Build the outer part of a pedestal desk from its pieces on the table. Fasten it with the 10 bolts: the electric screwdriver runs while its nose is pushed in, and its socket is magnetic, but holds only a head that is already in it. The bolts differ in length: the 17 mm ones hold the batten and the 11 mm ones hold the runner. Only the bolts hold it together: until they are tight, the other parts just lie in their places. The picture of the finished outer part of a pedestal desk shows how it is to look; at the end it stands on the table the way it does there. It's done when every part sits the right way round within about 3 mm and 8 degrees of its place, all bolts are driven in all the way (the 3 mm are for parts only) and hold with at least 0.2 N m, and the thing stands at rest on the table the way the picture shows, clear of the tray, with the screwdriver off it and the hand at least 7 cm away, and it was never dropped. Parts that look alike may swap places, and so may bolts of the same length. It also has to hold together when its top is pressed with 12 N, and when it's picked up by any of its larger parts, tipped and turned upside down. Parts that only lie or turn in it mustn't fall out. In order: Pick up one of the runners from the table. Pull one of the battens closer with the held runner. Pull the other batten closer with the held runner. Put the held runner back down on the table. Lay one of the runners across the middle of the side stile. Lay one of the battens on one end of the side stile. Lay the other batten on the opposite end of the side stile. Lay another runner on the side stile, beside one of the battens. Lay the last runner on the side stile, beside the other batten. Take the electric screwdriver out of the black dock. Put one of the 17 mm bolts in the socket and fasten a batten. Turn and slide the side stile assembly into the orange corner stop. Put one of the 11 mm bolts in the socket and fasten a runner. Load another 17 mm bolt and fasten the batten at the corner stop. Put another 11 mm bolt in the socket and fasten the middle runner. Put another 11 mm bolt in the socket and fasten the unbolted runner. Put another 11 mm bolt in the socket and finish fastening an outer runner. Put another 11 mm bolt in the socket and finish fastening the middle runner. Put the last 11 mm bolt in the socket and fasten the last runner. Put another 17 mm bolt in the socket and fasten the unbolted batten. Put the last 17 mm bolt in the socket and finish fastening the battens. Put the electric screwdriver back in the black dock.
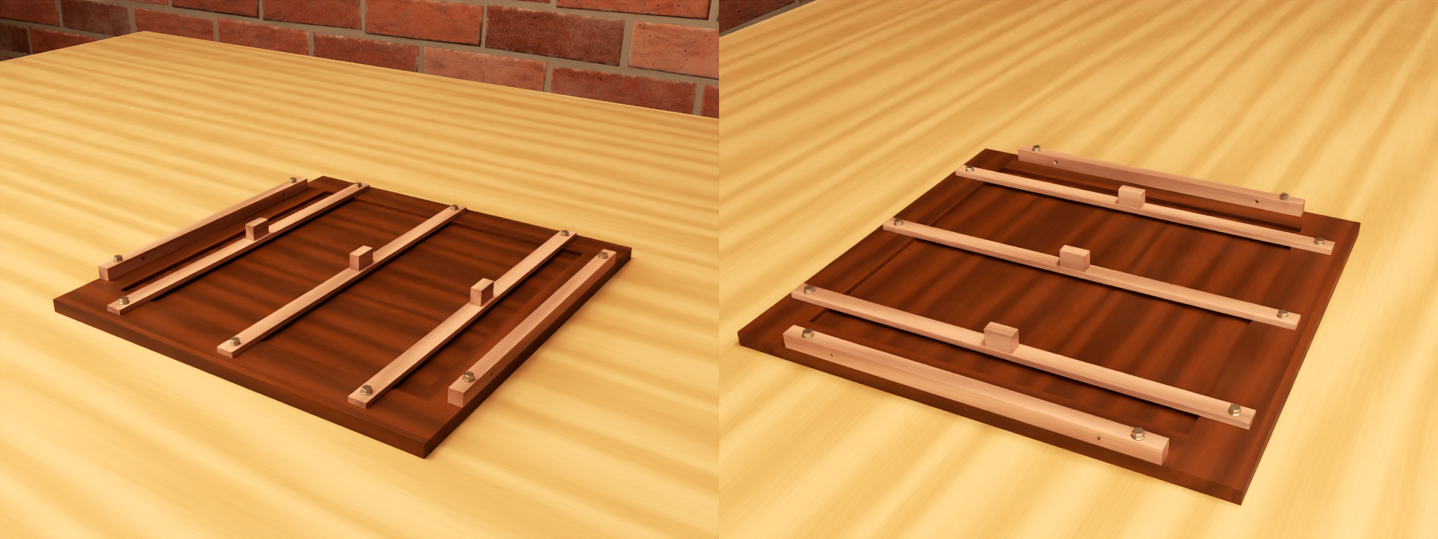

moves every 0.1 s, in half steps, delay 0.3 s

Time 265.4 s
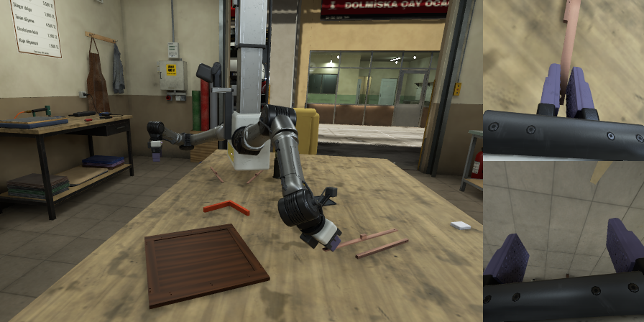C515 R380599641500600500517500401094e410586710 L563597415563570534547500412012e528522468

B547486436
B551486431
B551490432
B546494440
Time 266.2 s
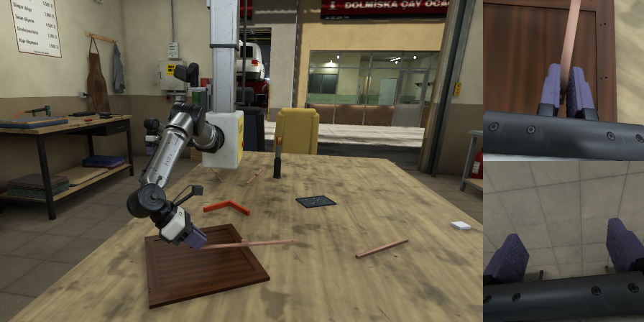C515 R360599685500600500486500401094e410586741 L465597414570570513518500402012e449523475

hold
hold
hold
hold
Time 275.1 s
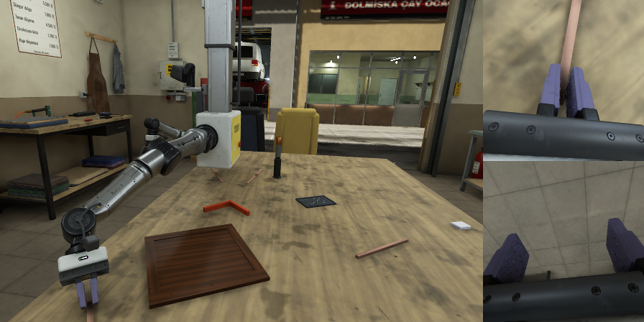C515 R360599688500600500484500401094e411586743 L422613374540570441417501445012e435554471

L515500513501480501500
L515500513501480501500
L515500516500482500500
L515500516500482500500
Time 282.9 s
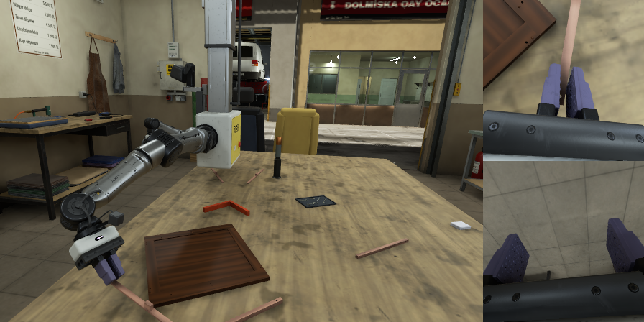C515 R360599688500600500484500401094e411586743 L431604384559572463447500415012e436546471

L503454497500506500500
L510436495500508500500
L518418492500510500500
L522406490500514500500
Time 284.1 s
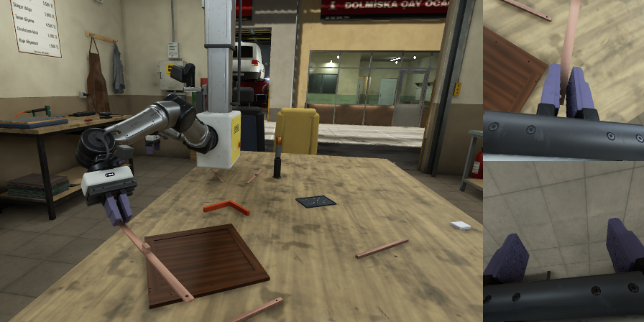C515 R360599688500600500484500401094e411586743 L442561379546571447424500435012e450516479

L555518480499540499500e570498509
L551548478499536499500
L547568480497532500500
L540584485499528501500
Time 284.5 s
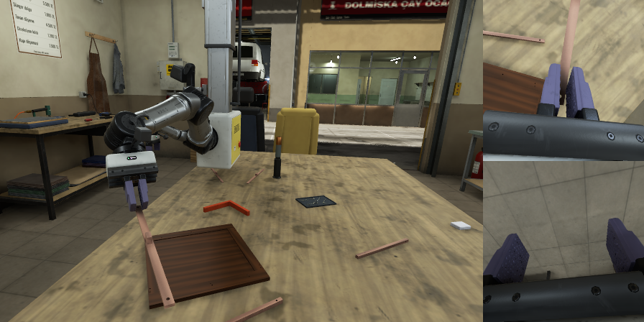C515 R360599688500600500484500401094e411586743 L453557375530570435409501458012e465513481

L533592489500524500500
L528596493500522500500e528542490
L524596494499520499500
L522594493499516499500
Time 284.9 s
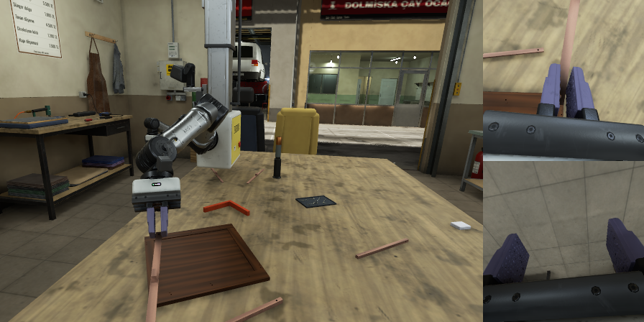C515 R360599688500600500484500401094e411586743 L462573371516570430402500478012e476521479

L518594492500514500500
L517584493499512501500
L514570493500510500500
L510548495500508500500
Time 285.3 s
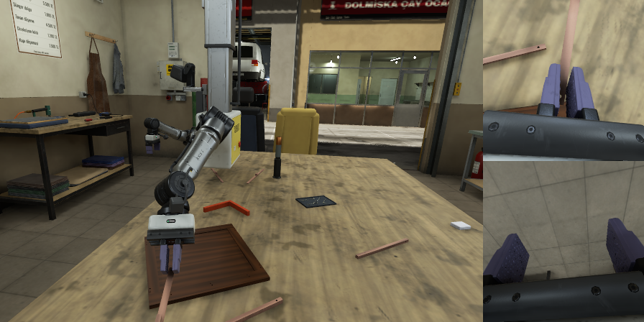C515 R360599688500600500484500401094e411586743 L467593370507569428400500491012e479531477

L505530497
L504516498499502499500
hold
hold
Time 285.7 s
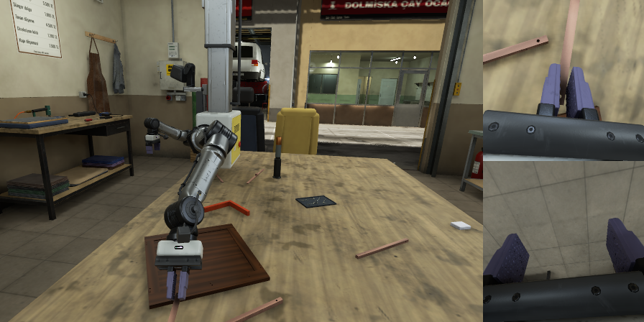C515 R360599688500600500484500401094e411586743 L469605369503569428400500496012e481540475

hold
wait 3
L500504500
L500510500
L500520500
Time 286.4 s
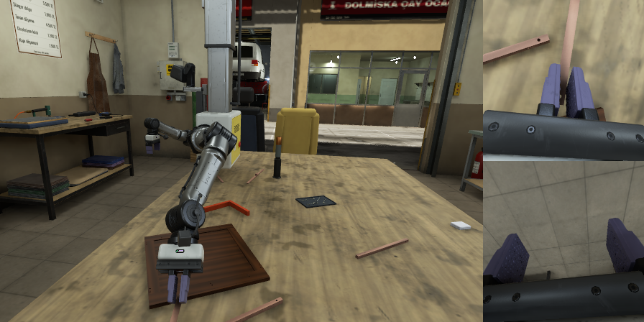C515 R360599688500600500484500401094e411586743 L469605368503569427400501497012e481540475

L499526501501500501500
L501528501501498501500
L507524501501494501500
L511516502503490500500
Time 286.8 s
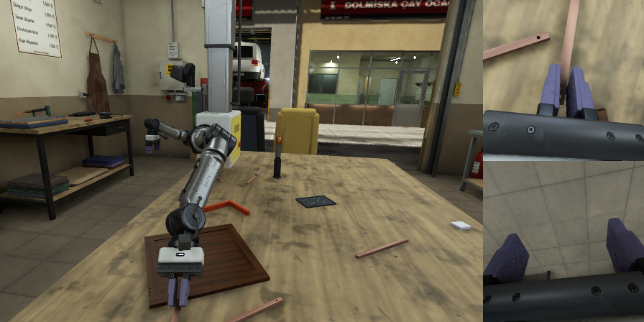C515 R360599688500600500484500401094e411586743 L469609369502569428400500497012e481542474

L514508505503486500500
L519504506503484500500
L520502504503482500500e481488497
L520500504503482500500
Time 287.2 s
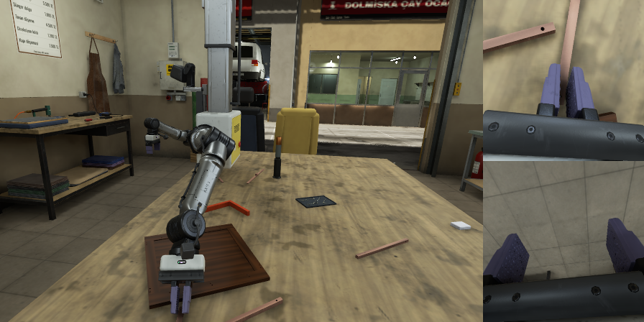C515 R360599688500600500484500401094e411586743 L471613369507570429400500490012e479544474

L519500503501482499500
L517500505500484500500
L517500505500484500500
L519498506501482501500
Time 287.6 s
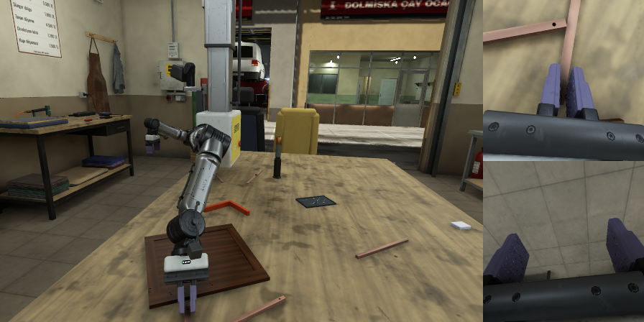C515 R360599688500600500484500401094e411586743 L475613370516571432402500478012e476542473

L517500507503482500500
L519500509500482500500
L519502509500484500500
L518502510500484500500
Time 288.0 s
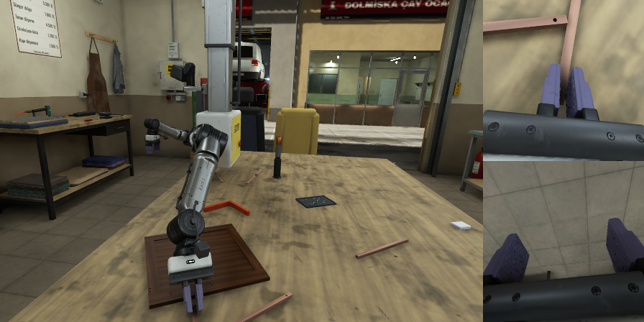C515 R360599688500600500484500401094e411586743 L479613371524572435406500466012e474541473

L518500510503482500500
L516500512503482500500
L515500510500484500500
L515500510500484500500
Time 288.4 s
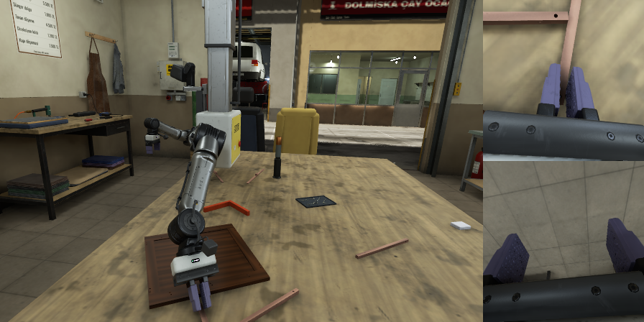C515 R360599688500600500484500401094e411586743 L482613373531572438411500455012e473540473

L516500512500482500500
L516500512501482501500
L515500510501484501500
L513500512500484500500
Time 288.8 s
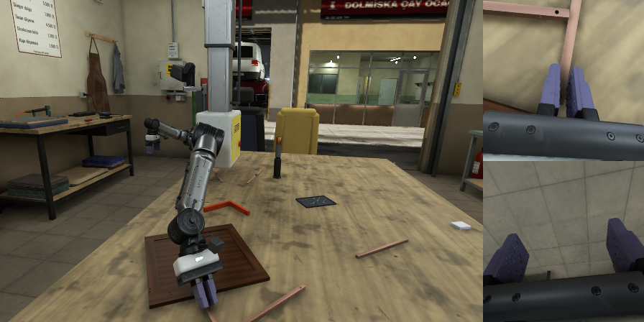C515 R360599688500600500484500401094e411586743 L486613376538572443417500445012e472539473

L513500512500482500500
L512500513500482500500
L511500512500484500500
L508498509503486500500
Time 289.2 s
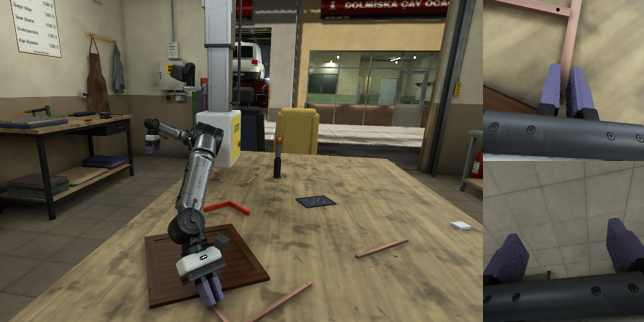C515 R360599688500600500484500401094e411586743 L488613378545573448424500435012e471539473

L506496505501488501500
L503486503500492500500
L501476501
L501468501500498500500
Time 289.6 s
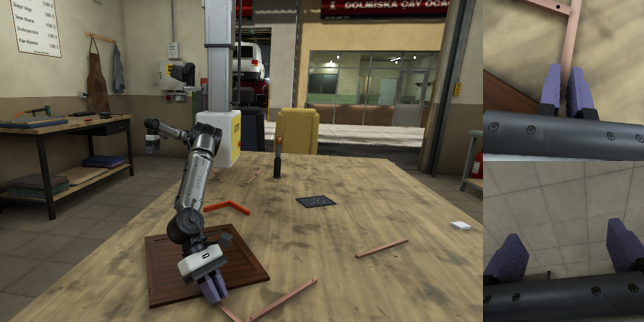C515 R360599688500600500484500401094e411586743 L490613380549573453431500427012e470539472

L504466504
L504474504
L502482504
hold
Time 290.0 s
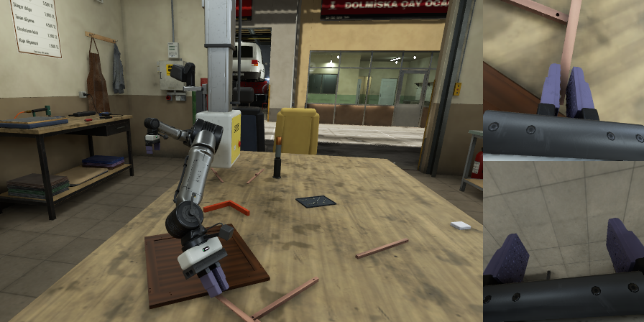C515 R360599688500600500484500401094e411586743 L491607381550573454433500426012e472535473

hold
L500500500
hold
hold
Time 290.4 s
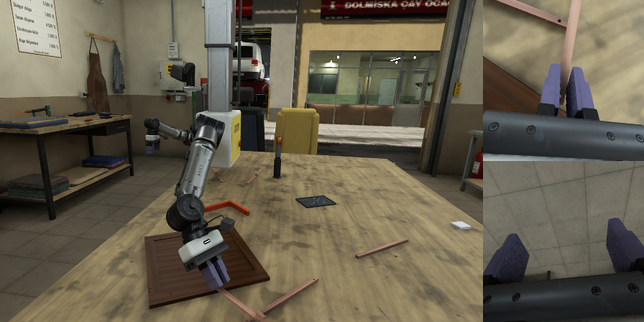C515 R360599688500600500484500401094e411586743 L491605381550573454433500426012e472533474

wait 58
L501496499e494496500
L501490499
L500482500
L500478500
L500476500
L501478499
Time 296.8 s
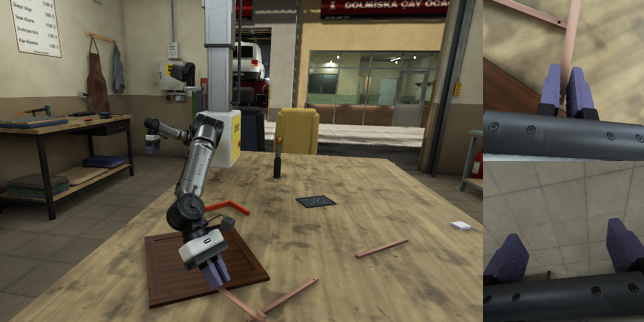C515 R360599688500600500484500401094e411586743 L491603381550573454433500426012e472532474

L501482499
L500486500
L500492500
hold
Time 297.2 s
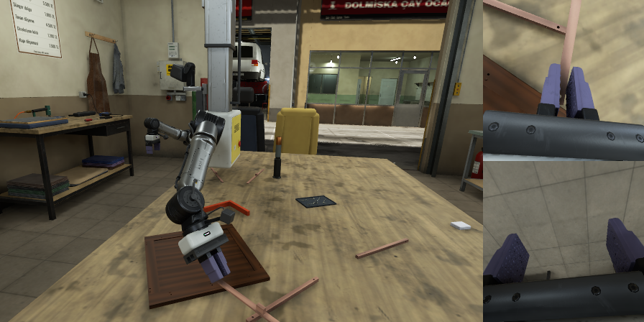C515 R360599688500600500484500401094e411586743 L491599381550573454433500426012e473529475

hold
hold
hold
hold
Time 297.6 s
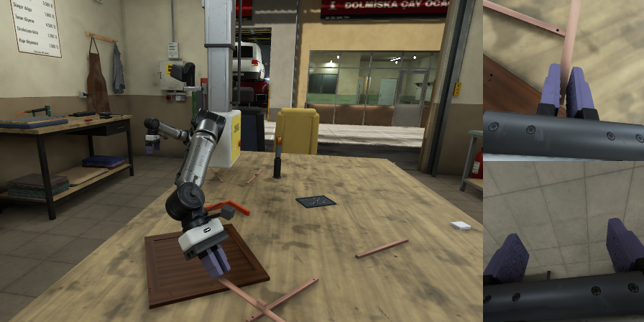C515 R360599688500600500484500401094e411586743 L491597381550573454433500426012e473529475

B498500503
B492500516
B483500535
B476500550
B473501554
B477502547
B485502530
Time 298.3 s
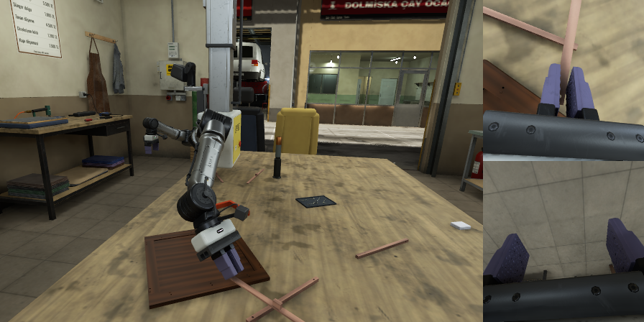C515 R359599680500600500490500400094e406586736 L509598382553573458438500422012e490529475

hold
hold
hold
hold
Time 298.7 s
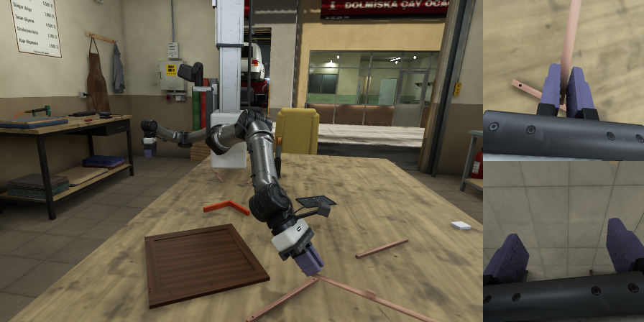C515 R363600664501600500502500400094e403586728 L547597385558573464447500415012e511529476

hold
hold
hold
hold
